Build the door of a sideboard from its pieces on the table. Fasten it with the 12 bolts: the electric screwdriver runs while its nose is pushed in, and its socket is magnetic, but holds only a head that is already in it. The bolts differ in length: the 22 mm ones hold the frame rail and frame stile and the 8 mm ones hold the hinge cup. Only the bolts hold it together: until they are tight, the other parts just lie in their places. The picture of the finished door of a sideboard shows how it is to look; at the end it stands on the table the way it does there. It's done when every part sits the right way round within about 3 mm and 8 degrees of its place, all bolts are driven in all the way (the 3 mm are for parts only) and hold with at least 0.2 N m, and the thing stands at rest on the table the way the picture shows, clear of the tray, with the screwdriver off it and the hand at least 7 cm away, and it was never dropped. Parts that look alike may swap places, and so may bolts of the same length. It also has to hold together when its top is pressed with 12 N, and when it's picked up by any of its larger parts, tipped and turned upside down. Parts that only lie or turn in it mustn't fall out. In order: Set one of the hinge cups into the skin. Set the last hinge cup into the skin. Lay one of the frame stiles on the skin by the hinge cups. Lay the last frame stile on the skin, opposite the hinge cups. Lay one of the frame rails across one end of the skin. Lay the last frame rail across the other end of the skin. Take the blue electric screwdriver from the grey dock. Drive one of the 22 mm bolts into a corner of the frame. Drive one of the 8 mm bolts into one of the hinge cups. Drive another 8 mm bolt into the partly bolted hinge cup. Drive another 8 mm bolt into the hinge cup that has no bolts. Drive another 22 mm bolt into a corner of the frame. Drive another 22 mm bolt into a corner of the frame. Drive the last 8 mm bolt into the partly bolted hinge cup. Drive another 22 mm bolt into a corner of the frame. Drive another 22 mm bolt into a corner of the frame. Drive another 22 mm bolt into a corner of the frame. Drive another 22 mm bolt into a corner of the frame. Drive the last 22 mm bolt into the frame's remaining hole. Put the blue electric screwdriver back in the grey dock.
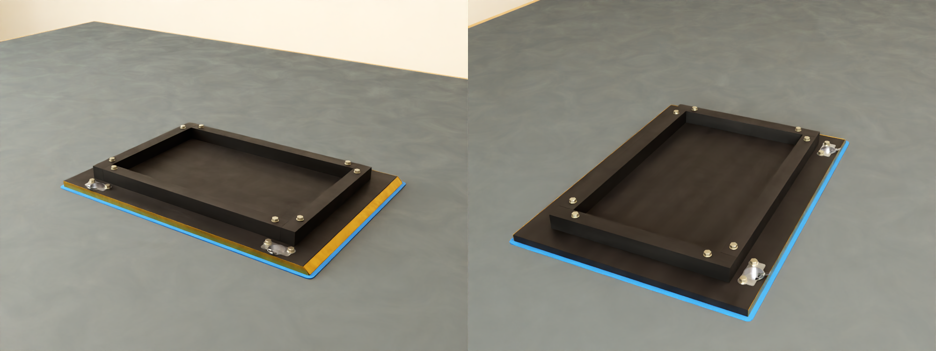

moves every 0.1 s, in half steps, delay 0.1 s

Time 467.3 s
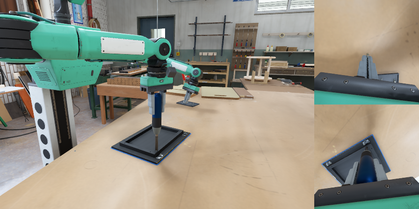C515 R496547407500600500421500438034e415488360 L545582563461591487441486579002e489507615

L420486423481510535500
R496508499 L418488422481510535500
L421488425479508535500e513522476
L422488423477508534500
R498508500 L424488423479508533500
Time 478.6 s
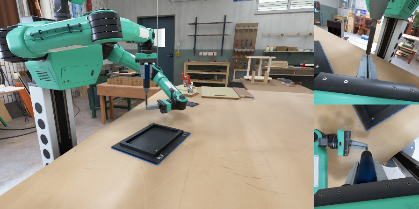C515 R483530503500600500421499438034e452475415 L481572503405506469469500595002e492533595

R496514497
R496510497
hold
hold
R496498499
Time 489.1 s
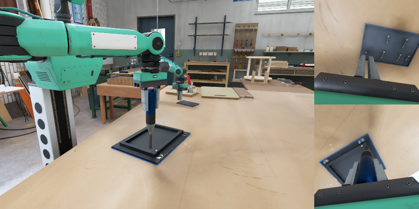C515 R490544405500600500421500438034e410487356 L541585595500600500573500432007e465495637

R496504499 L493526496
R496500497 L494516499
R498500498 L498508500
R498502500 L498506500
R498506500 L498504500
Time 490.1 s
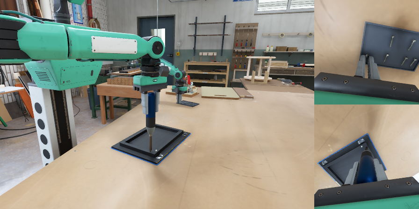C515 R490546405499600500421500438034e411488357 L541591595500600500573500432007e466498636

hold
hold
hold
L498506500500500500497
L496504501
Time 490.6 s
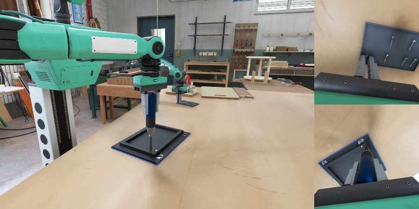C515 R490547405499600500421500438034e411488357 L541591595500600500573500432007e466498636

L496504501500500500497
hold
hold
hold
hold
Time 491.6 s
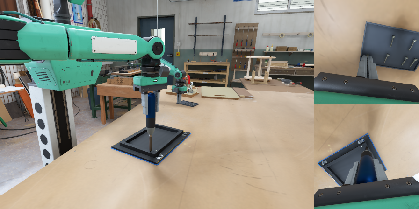C515 R490547405499600500421500438034e411488357 L540591595500600500573500432002e466497636

hold
hold
hold
hold
hold
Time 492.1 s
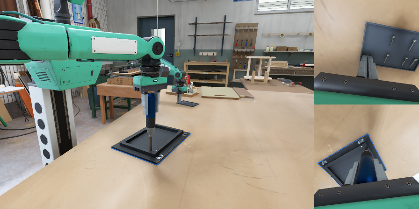C515 R490547405499600500421500438034e411488357 L540591595500600500573500432002e466497636

hold
hold
hold
hold
hold
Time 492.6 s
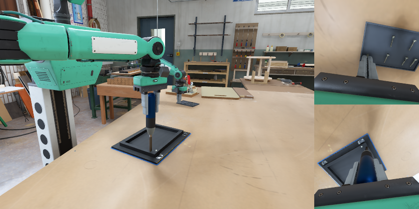C515 R490547405499600500421500438034e411488357 L540591595500600500573500432002e466497636

hold
hold
hold
hold
hold
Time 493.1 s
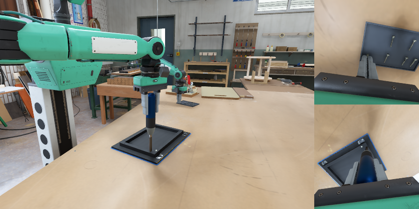C515 R490547405499600500421500438034e411488357 L540591595500600500573500432002e466497636

hold
hold
hold
hold
hold
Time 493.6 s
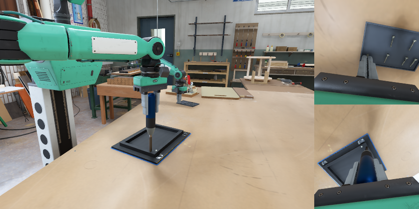C515 R490547405499600500421500438034e411488357 L540591595500600500573500432002e466497636

hold
hold
hold
hold
hold
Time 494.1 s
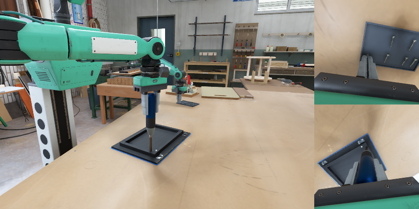C515 R490547405499600500421500438034e411489357 L540591595500600500573500432002e466497636

hold
hold
hold
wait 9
R498506500 L498502500
R498510500 L498496500
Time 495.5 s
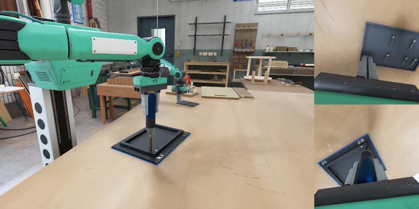C515 R490547405499600500421500438034e411489357 L540591595500600500573500432002e466497636

R498510500 L498484500
R498508498 L498468498
R496508497 L496462481500504492500
L490468449498514481500
L485478422498522471500
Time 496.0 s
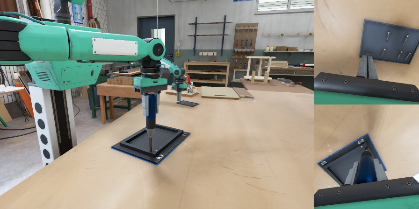C515 R490548405499600500421499438034e411489357 L540585592504600500571497430002e465495637

L478486406497526465500
R498508500 L475490399498526461500
L474492395500526459500
L475492393502526462500
L474488397502526460500
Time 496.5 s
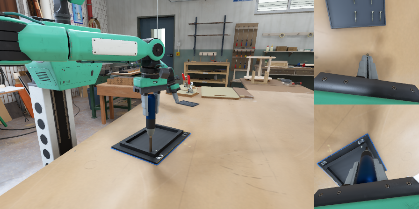C515 R490548405499600500421499438034e411489357 L534582565537593493547475415002e463493638

L475486399504526458500
L475486399508524459500e534556472
L475488399510522459500
L477486400511520457500
L475490399511518457500
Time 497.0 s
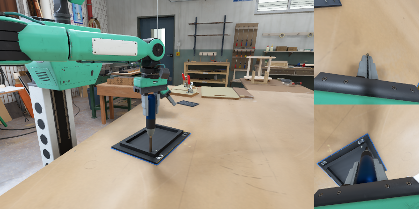C515 R490548405499600500421499438034e411489357 L526579537567573486514469406002e470506632

L477486400513518458500
L475486399515516456500
L473486399515514456500e531600415
L471484398517512456500
L475482401519510457500
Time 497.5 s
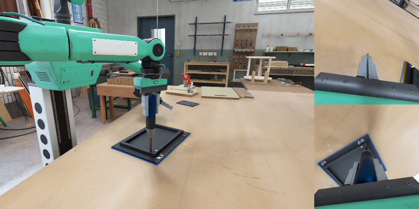C515 R490548405499600500421499438035e411489357 L519576510588543481489480403002e479533614

L474484407516508458500
L477486420515506464500
L482488439511504474500
L485492460507504483500
L492496480504502491500
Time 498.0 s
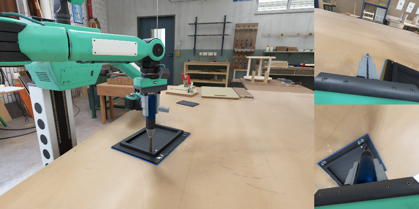C515 R490548405499600500421500438035e411489357 L513572489597515480480498402002e482551590

Le506498489
hold
L500498500
hold
hold
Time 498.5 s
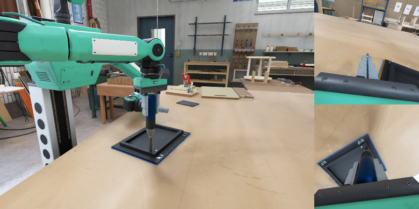C515 R490548405499600500421500438035e411489357 L512572487597513479479500402002e483552587

hold
R498504500
R498498500
R498488500
R498478500
R498464508 L498498502
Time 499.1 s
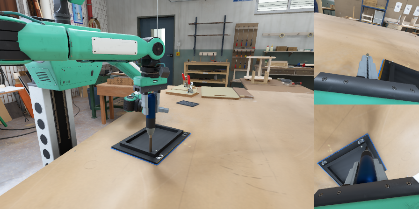C515 R490547405499600500421500438035e411489357 L512572487597513479479500402002e483552587

R502450523e514472511
R509454549
R522464576
R527472591
R525472599
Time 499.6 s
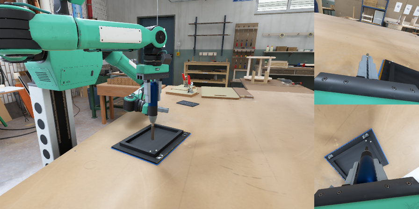C515 R493537414500600500421500438035e417483361 L512572487597513479479500402002e483552587

R522470596
R522472594
R524474595
R524474595
R524474596
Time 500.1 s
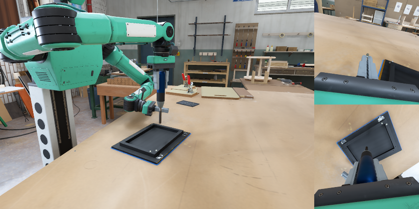C515 R501531441499600500421499438035e433480378 L512572487597513479479500402002e483552587

R524474595e546482576
R522474596
R519476598
R520478596
R522474594
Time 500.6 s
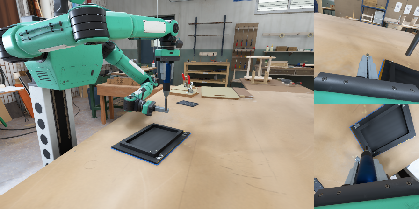C515 R509525468499600500421499438035e446475399 L512572487597513479479500402002e483551587

R519482577
R513498549
R506508522
R499510504
R496506497
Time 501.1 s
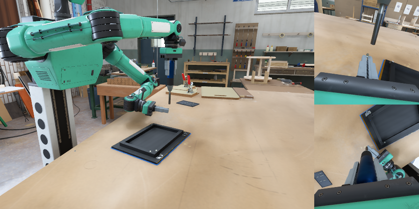C515 R514523486499600500421499438035e452474416 L513572487597513479479500402002e483552587

hold
R496498499
hold
hold
hold
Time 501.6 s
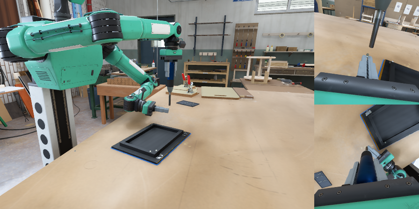C515 R514525485500600500421500438035e452475416 L513572487597513479479500402002e483551587

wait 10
R493498503
R491504506
R491508506
R493508505
R496506501
